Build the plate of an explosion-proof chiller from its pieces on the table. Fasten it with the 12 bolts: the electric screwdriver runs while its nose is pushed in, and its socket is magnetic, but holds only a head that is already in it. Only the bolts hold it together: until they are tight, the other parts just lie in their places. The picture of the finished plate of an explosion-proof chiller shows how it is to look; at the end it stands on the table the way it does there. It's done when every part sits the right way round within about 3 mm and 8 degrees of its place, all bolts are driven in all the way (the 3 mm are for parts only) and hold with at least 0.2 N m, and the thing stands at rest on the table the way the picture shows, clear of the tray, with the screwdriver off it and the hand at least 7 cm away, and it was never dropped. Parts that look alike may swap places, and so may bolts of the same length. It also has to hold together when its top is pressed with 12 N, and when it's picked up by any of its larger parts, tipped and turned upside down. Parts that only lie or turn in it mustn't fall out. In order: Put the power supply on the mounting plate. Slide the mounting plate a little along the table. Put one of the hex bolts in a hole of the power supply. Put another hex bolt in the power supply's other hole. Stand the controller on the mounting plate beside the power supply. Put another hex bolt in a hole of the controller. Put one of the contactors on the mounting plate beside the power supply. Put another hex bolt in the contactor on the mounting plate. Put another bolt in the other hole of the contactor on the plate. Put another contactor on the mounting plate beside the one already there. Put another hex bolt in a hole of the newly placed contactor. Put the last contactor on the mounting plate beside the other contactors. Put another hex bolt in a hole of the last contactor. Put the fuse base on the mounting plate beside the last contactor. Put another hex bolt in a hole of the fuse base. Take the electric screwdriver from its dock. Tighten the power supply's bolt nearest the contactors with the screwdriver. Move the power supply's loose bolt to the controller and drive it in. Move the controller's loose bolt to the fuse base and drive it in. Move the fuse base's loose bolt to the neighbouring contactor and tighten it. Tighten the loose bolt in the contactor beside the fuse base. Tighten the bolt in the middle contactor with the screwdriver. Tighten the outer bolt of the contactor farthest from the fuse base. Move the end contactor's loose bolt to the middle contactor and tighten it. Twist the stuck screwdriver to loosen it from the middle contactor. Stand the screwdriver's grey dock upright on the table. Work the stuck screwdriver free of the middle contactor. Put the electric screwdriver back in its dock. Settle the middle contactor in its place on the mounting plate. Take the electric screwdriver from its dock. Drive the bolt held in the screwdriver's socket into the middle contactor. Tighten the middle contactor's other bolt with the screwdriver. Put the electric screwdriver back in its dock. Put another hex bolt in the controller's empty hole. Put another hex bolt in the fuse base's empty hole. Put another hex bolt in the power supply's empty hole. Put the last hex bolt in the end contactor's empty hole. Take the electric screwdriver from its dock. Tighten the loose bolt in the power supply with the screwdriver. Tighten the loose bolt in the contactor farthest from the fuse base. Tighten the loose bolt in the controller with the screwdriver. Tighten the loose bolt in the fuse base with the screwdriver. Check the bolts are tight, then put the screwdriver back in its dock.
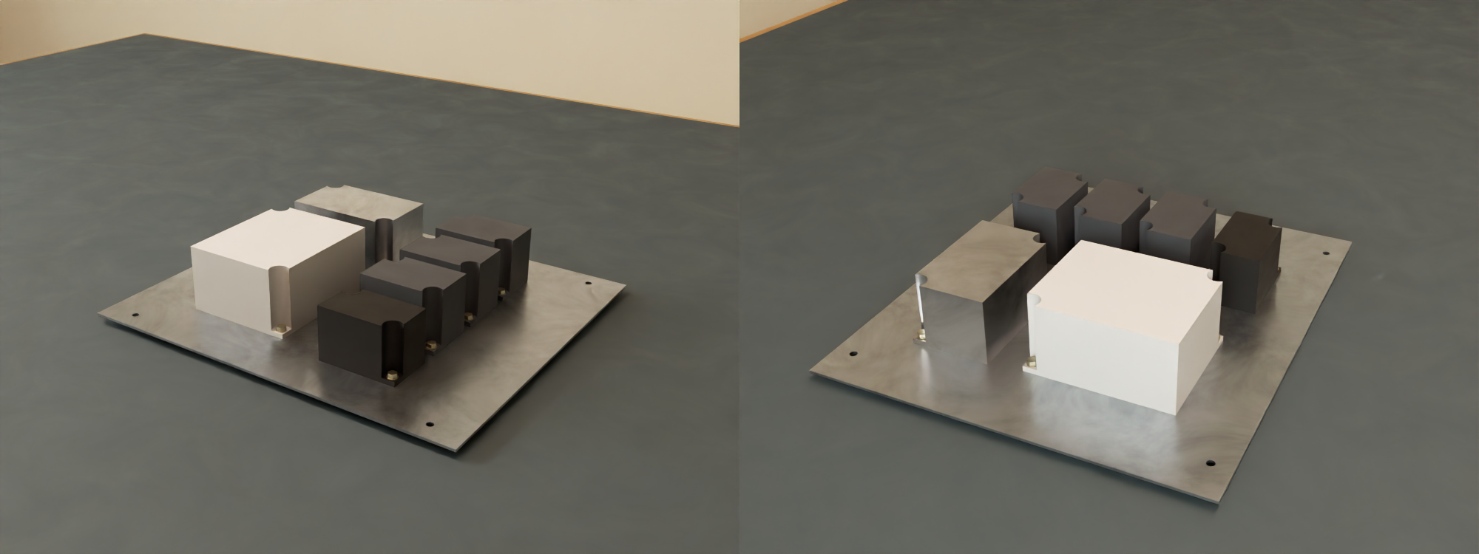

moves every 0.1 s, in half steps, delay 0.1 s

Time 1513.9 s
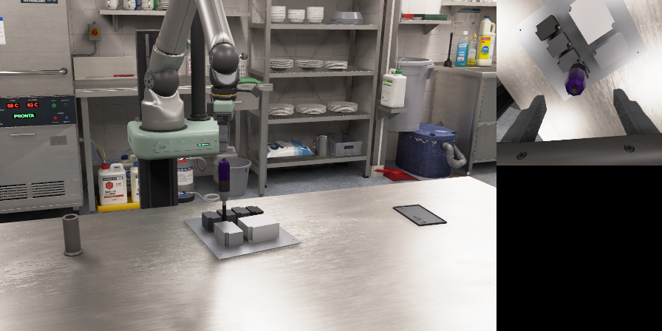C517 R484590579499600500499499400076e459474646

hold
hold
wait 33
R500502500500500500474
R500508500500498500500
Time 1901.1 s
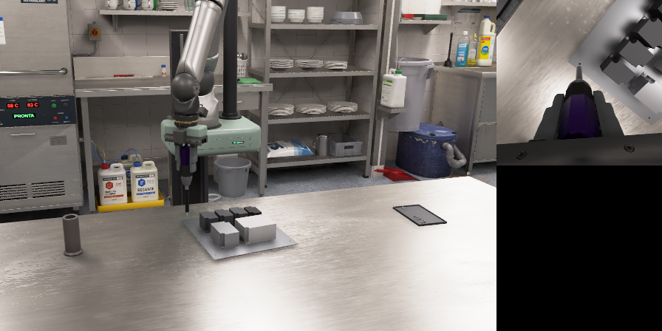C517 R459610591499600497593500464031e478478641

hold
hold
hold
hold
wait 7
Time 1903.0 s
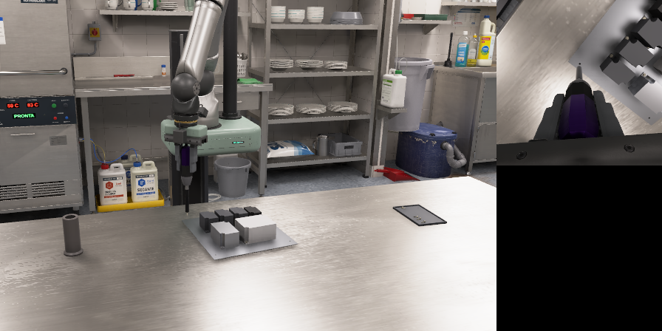C517 R459610591499600497593500464031e478478641

R500514500
R500516500
R502516499
R503512500
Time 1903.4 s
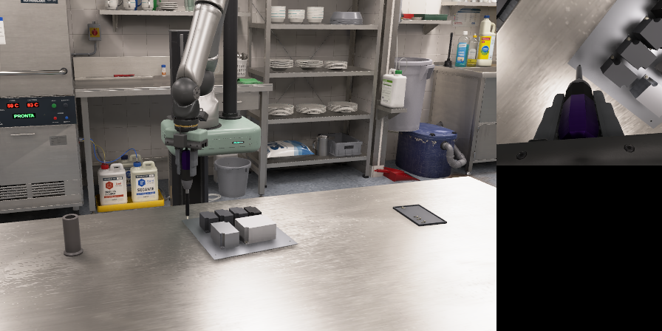C517 R459614591499600497593500464031e478480638

R503506500
hold
hold
hold
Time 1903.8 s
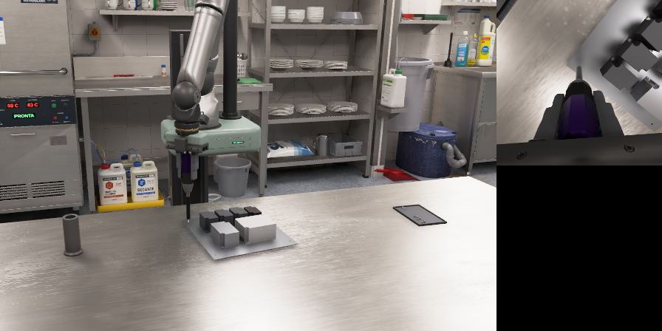C517 R460616591499600497593500464031e478481637

hold
hold
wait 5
R500500500
hold
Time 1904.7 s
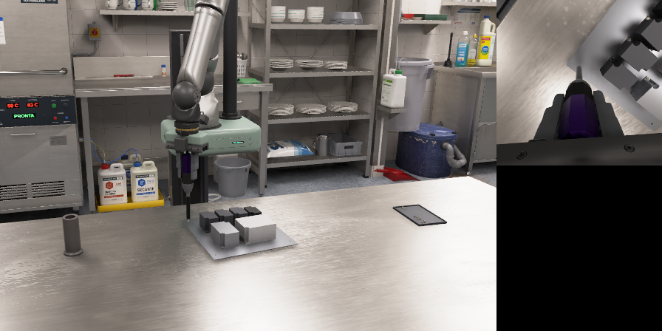C517 R460616591499600497593500464031e478481637

R499500498
R497502500
hold
hold
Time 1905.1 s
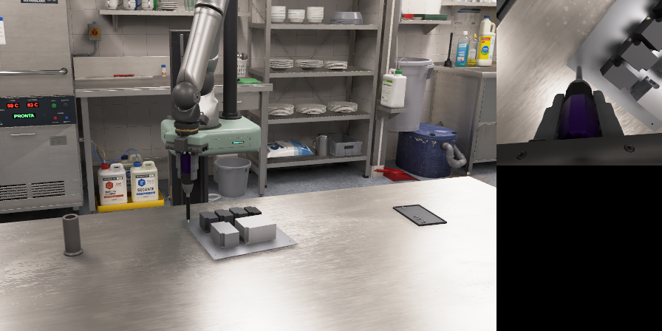C517 R460616591500600497593499465031e478481636

R500502500498500501500
hold
hold
hold
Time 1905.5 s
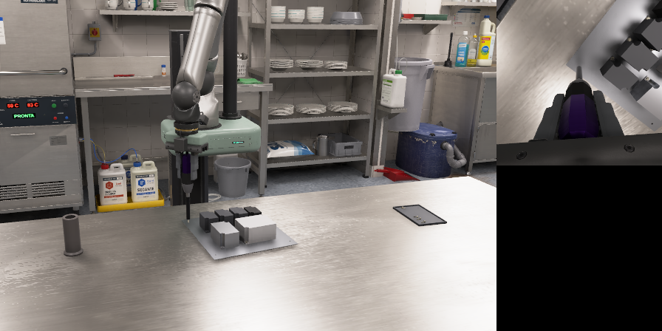C517 R460616591500600497593499464031e478481637

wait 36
R499500498
R499498498
hold
R498498501
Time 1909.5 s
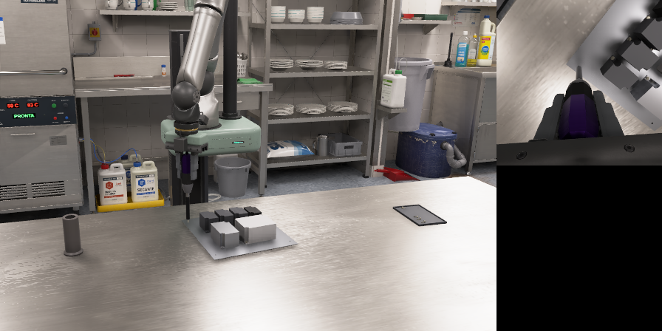C517 R460616590499600497593499464031e478481637

R498500501
R500502500
R500504500
hold
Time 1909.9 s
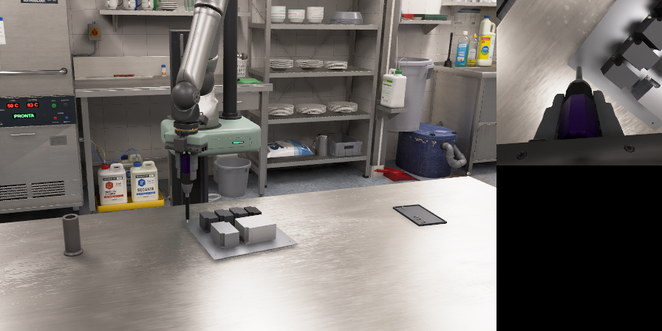C517 R459616591499600497593499464031e478481637

hold
hold
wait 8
R502500499
R502498499
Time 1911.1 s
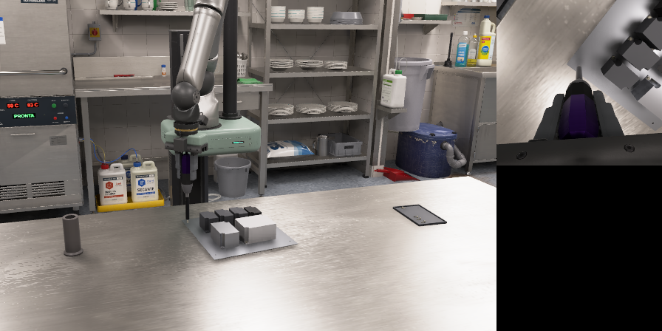C517 R459616591499600497593499464031e478481637

R502498499
hold
hold
R500500500
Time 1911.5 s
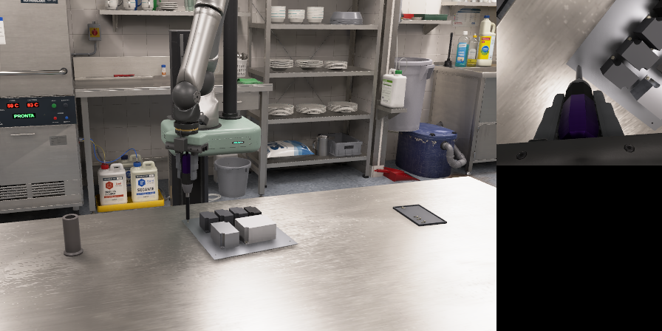C517 R460616590499600497593500465031e478481637

R500502500
R500504500
hold
hold
hold
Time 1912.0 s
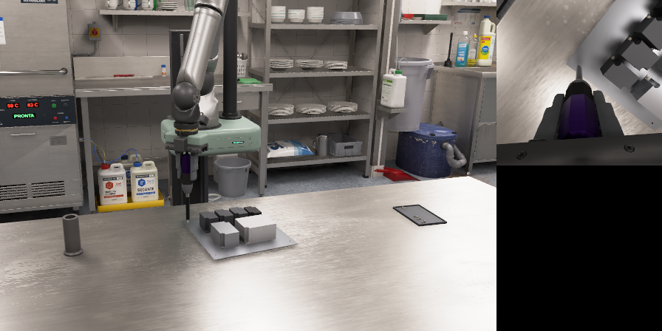C517 R460616590499600497593499464031e478481636

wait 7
R501502502
R500500503
R500498503
R500498503
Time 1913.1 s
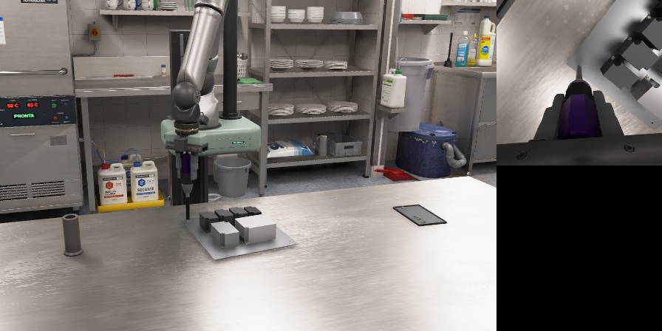C517 R460616591499600496593499464031e478481637

R500498503
hold
R500502500
hold
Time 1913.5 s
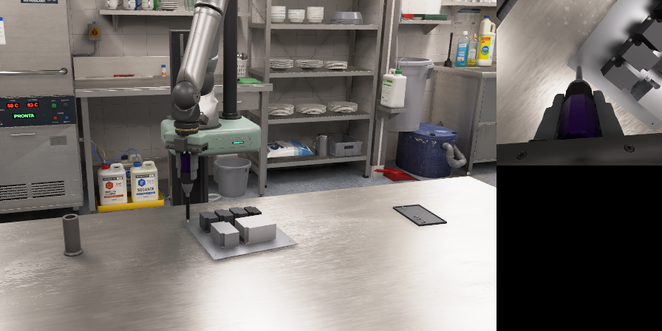C517 R460616591499600497593499464031e478481637

R500504500
hold
hold
hold
hold
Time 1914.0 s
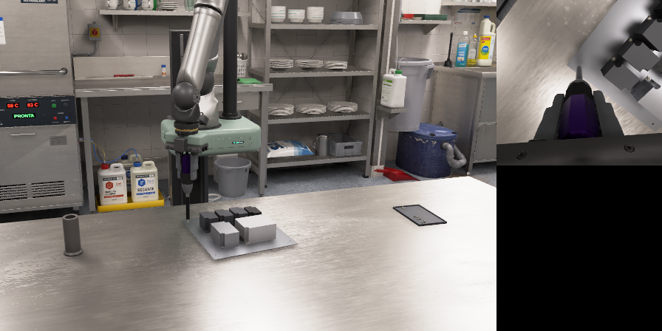C517 R460616591499600497593499464031e478481637

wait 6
R500500500
hold
R499498498
hold
hold
R500500500
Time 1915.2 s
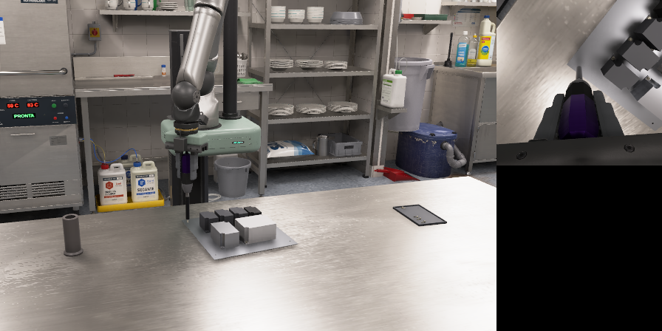C517 R459616591499600497593499464031e478481637

R500502500
hold
R500504500
hold
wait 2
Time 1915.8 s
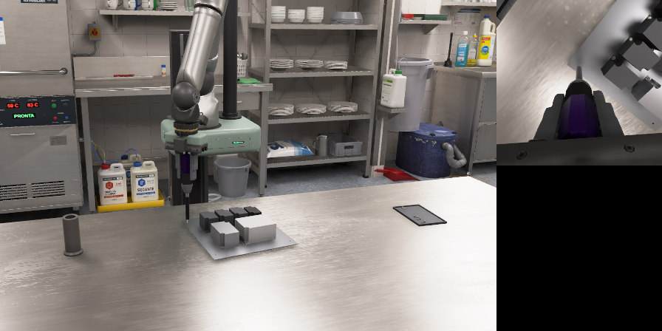C517 R459616591499600497593499464031e477481637

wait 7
R500500500
R503498500
R503498500
R503498500
hold
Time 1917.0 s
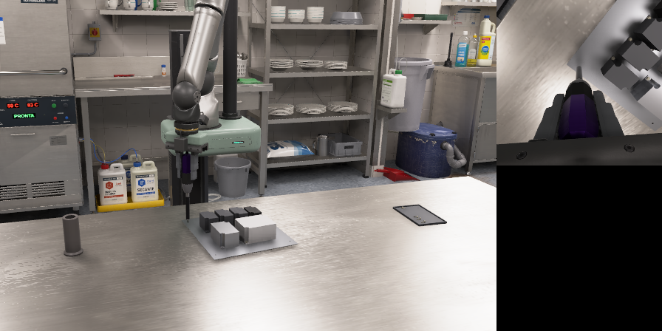C517 R460616591499600497593500465031e478481637

R500500500
R500502500
R500504500
hold
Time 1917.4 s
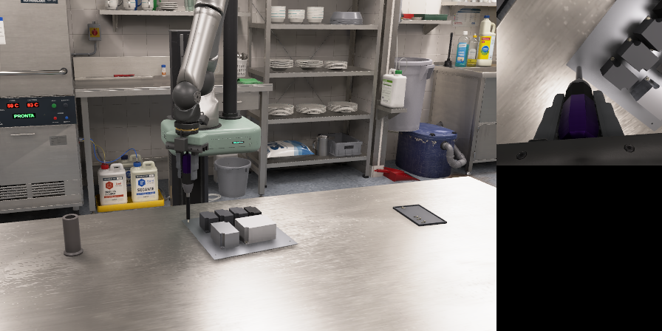C517 R460616591499600497593499464031e478481637

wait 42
R500500500
R498498501
R498496501
R498498501
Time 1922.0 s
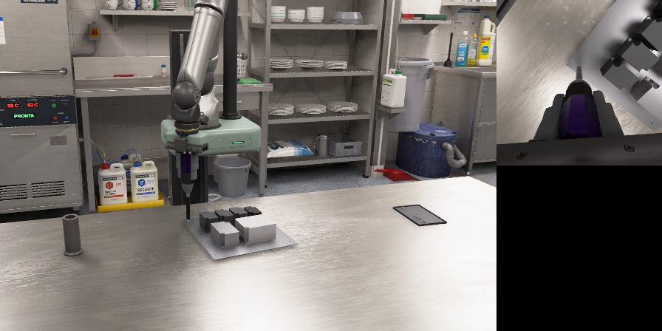C517 R460616591499600497593499465031e478481637

hold
R500502500
hold
R500502500
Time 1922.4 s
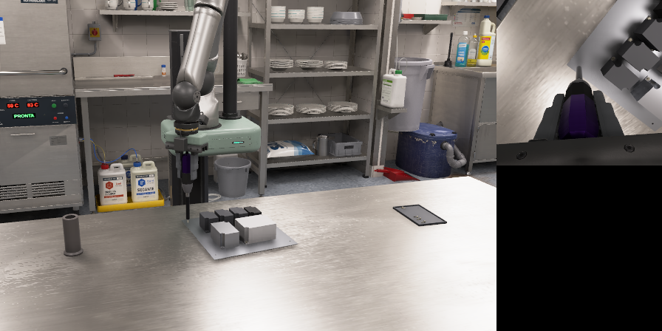C517 R460616591499600497593499464031e478481637

hold
hold
hold
hold
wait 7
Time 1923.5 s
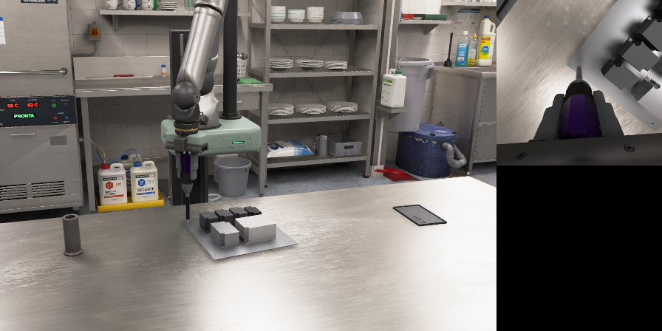C517 R460616591499600497593499464031e478481637

hold
hold
R501500502
R501498502
R501498502
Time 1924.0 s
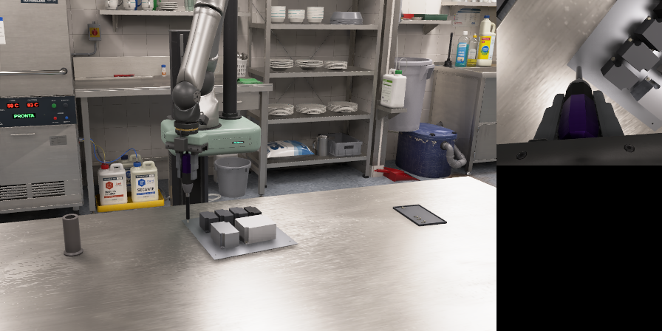C517 R460616591499600496593500464031e478481637

hold
R500500500
R500502500
hold
R500504500
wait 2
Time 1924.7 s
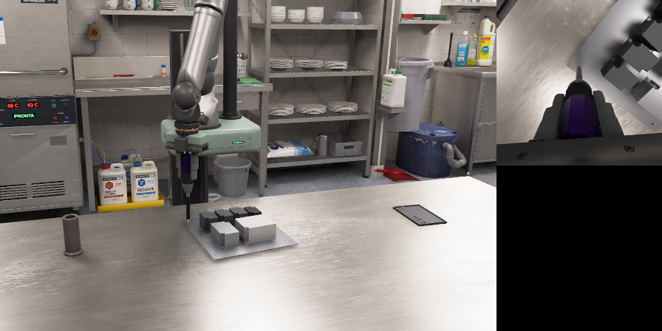C517 R460616591499600497593499464031e478481637

hold
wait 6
R500502500
R500500500
R498498501
